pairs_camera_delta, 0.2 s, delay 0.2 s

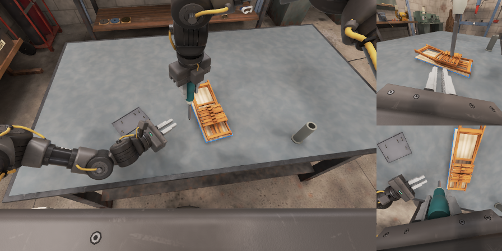R 5 -108 568, 0 52 86, 82 -48 30, 35. L -66 -6 695, 69 -46 56, 66 72 -22, 12. Base. Head 0 58. Camera 683, 0 -53 -85

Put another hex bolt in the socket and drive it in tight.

R: position x=+4 y=-3 z=+0 grip=-35 | L: position x=-61 y=-22 z=+23 rotation rx=-0.5 ry=-21.0 rz=+25.1 | base forward=+0 left=+0 turn_left=+0.0
